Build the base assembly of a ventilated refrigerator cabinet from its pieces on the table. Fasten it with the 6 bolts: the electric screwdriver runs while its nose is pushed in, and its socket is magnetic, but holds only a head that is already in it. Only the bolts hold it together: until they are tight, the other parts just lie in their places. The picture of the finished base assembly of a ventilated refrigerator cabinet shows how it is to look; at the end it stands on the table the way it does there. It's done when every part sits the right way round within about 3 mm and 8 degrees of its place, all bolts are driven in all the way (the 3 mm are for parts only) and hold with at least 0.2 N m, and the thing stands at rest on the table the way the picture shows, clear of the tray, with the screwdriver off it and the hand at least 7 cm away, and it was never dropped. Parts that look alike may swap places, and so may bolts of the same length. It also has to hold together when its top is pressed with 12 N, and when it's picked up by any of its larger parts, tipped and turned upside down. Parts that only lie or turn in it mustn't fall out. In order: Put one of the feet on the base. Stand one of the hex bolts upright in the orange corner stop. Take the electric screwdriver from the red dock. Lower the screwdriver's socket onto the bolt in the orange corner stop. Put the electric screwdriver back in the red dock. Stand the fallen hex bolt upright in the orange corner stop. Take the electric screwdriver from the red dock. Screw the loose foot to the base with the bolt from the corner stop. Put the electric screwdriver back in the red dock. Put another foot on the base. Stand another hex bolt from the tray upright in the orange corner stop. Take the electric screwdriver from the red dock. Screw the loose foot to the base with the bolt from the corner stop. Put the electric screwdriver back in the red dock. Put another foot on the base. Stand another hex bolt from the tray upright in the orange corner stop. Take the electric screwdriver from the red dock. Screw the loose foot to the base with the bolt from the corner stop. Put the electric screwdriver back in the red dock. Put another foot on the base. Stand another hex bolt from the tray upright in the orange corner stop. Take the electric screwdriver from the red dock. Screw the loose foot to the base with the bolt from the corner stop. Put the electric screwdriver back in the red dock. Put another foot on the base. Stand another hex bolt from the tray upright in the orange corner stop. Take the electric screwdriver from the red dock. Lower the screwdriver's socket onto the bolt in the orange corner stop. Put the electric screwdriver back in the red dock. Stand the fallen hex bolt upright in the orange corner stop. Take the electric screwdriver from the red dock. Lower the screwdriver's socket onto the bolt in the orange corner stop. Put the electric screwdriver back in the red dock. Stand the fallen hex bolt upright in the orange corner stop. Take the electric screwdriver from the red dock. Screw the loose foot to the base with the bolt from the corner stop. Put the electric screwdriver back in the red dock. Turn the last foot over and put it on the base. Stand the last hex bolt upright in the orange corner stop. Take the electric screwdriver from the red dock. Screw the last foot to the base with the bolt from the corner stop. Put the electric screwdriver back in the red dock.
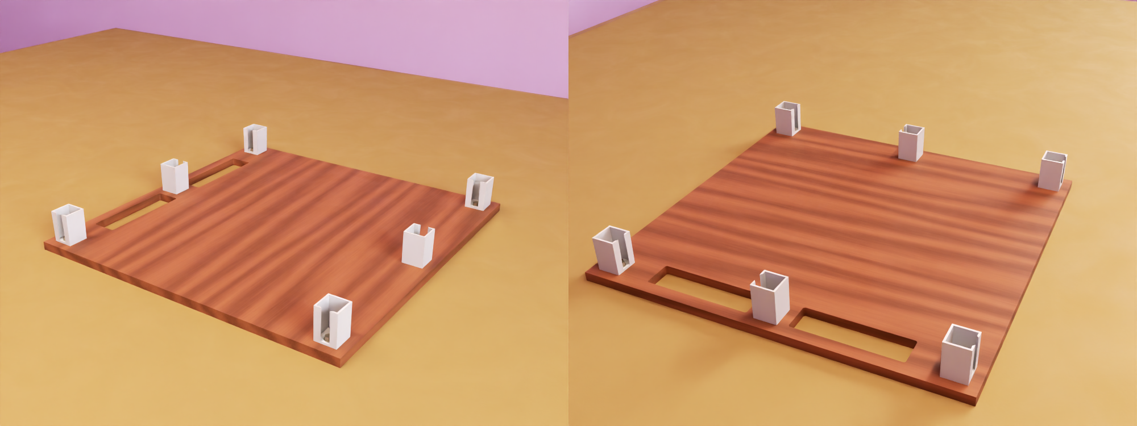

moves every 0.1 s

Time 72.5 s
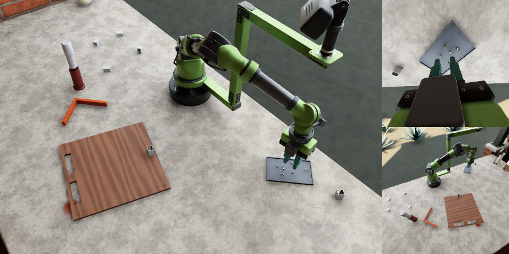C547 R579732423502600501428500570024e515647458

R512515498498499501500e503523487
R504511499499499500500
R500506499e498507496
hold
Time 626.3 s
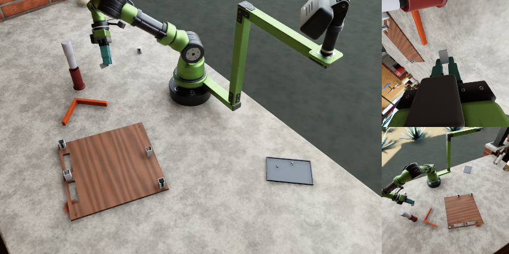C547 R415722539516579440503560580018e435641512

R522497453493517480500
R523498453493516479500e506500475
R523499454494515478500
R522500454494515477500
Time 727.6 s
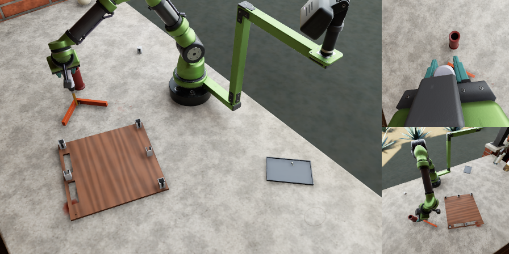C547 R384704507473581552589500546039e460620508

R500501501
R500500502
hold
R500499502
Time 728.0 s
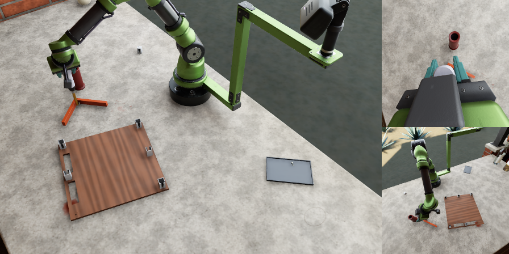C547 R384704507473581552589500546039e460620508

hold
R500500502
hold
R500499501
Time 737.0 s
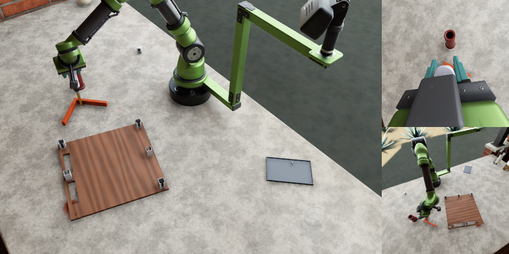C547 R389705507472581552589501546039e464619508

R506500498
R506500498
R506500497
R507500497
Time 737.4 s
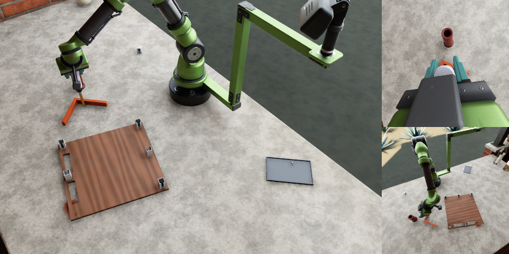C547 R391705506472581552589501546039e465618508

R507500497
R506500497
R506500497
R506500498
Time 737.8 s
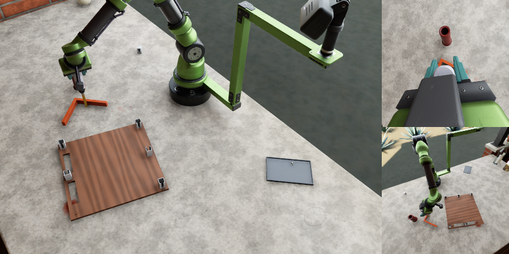C547 R394705505472581552589501546039e467617508

R506500498
R506500497
R506500497
R506500497
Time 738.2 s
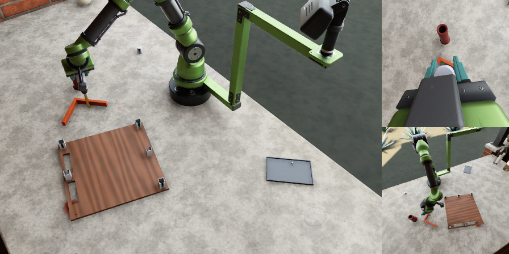C547 R396705504472581552589501546039e468617508

R506500497
R506500497
R506500498
R507500498
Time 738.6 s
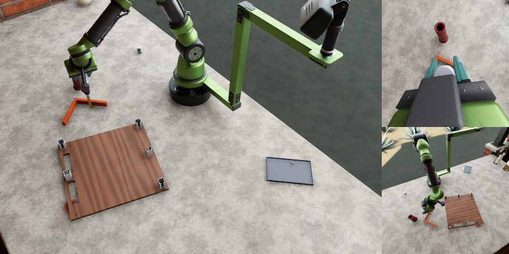C547 R399705503472581552589501546039e469616508

R506500497
R506500497
R506500497
R506500498
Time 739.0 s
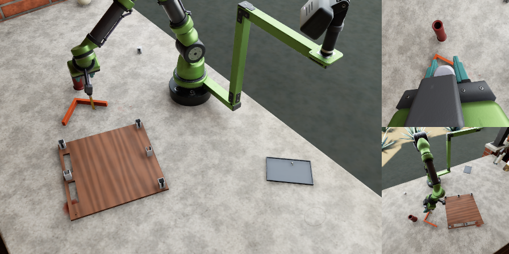C547 R402705502472581552589501546039e471616508

R506500498
R506500498
R505500497
R503500498
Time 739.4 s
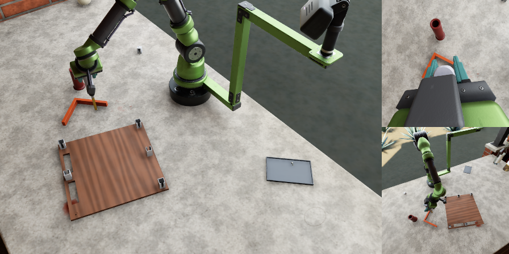C547 R404705501472581552589501546039e472615509

hold
R499499500
R498499500
R497498500
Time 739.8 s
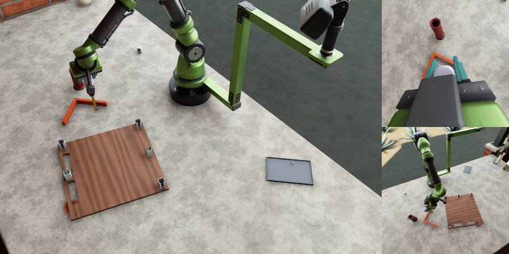C547 R403705501473581552589500546039e472615508

R497496500
R497495500
R498496500
R499497500
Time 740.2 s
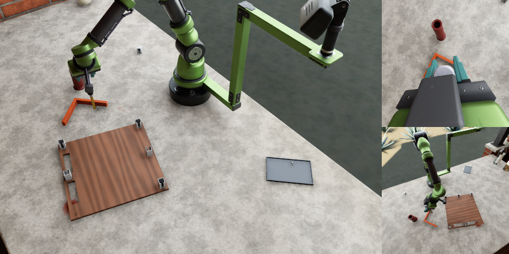C547 R402703501473581552589500546039e472615509

hold
R500498500
hold
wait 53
R500499500
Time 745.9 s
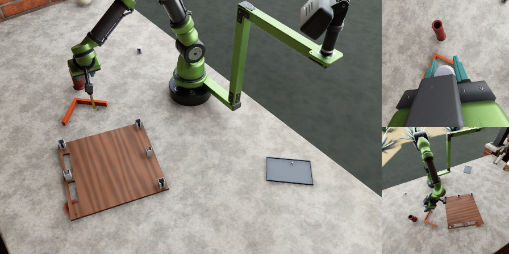C547 R402703501473581552589501546039e472615509

R500497500
R500494500
R500491500
R499488501
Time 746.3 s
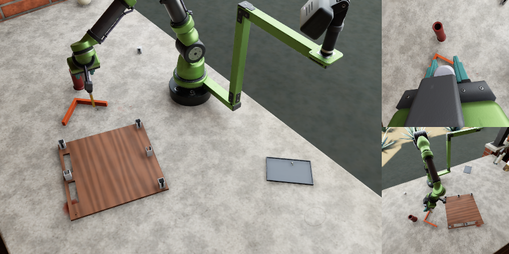C547 R402700501473581552589500546039e473615509

R496483503499499499500
R492477507499497499500
R488473512499496499500
R484471518499494499500
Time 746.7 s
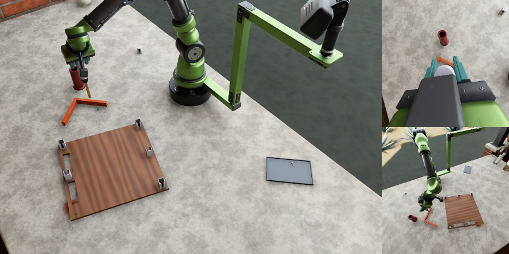C547 R398690505472582549586500550039e476613512

R480470523499492500500
R476471529499491500500
R475475532499490500500
R475481535500489501500
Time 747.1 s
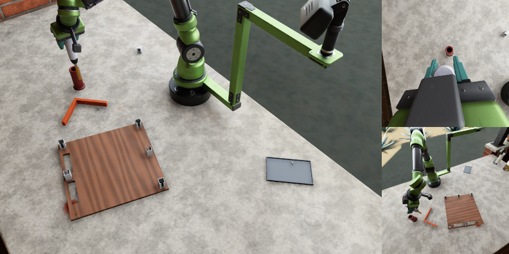C547 R388679518465583544578500562039e479612516

R476490536501489501500
R479497535502490501500
R484502529502492502500
R489505521501494502500
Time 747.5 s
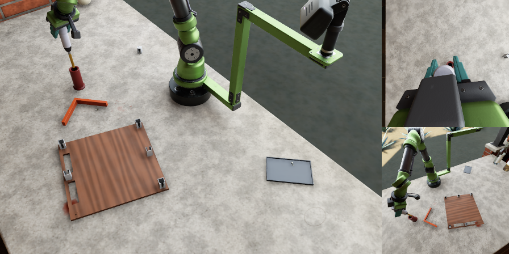C547 R380678532458581540569500572039e479612519

R494506512
R497504506500498500500
hold
R500500500500500500500
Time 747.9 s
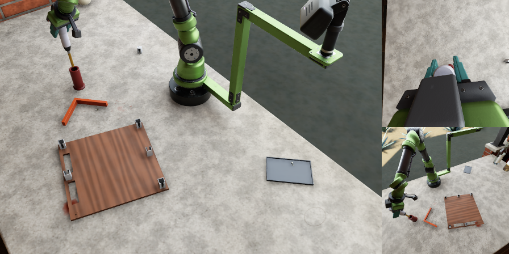C547 R378680535456581539567500574039e478612519

hold
hold
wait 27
R501503500
R501507500
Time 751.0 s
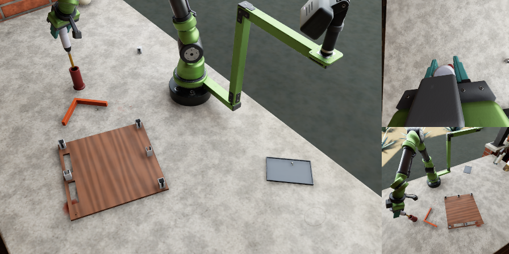C547 R378681535456581539567500574039e478612519

R500514500
R500520500
R500527500
R500529500
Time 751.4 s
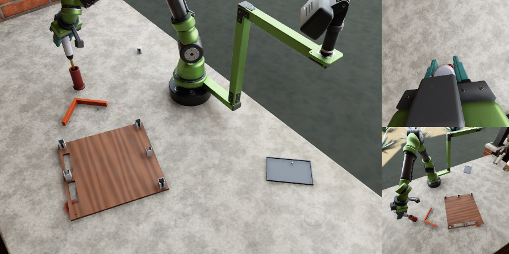C547 R378691534456581539567500574039e475613519

R501528500
R501524500
R500518500e491503502
R500513499
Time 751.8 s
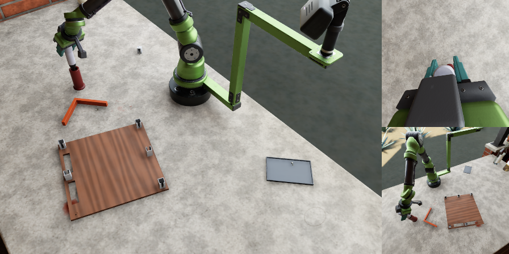C547 R378701534456581539567500574039e470615518

R501510500
R500508500
R500506500
R501504500
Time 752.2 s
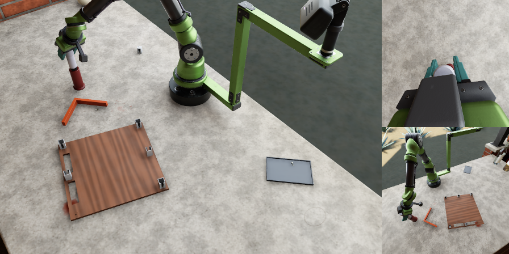C547 R378704534456581539567500574039e468616518

hold
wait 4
R500501500500500500523
hold
hold
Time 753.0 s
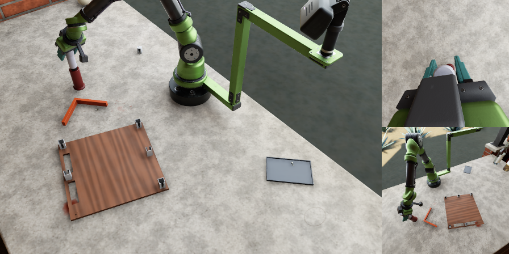C547 R378705534456581539567501574052e468616518

hold
R500500500
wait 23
R501499498
R504498496
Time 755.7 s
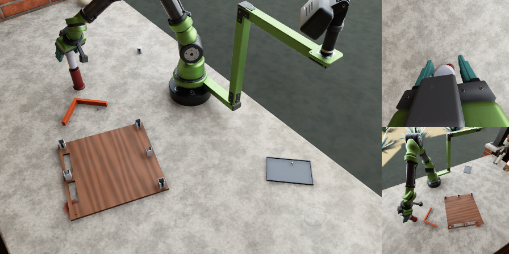C547 R378705534456581539567501574062e468616518

R509495492
R514492487
R518491482499499499462
R521492478499498498500
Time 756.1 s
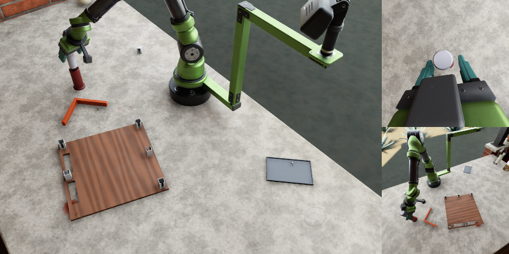C547 R384702529456581539567501575062e474613518

R521496476498496495500
R520503473497493492500
R519511472496489488500
R518519472494485485500
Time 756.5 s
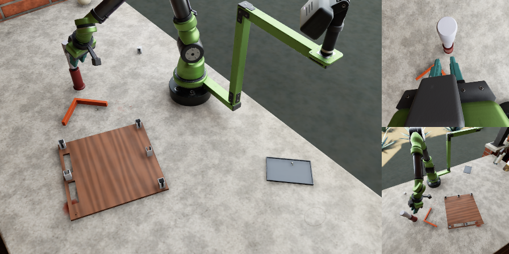C547 R393703517462587531558496581024e479612517

R518525473493483484500
R518527473493482484500
R518529473493482484500
R519532474492482484500
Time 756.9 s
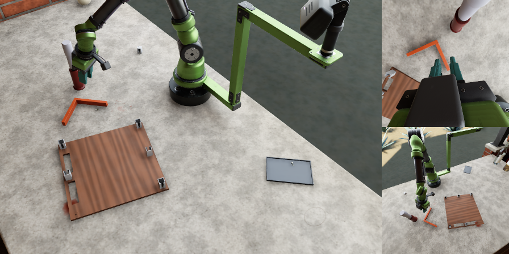C547 R401714506478597514534494594024e474614517

R519533477493483485500
R517533480494485487500
R513531485494488490500
R509527490496492493500
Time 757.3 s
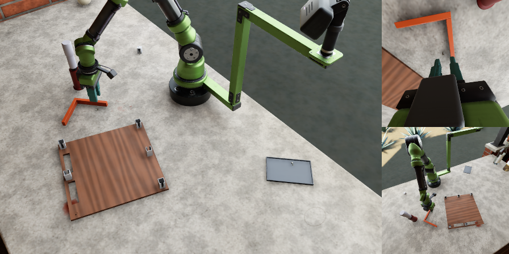C547 R408729497496600502511499599024e463618517

R505520495498496496500
R502513498
R500507500
R500502500500500500500
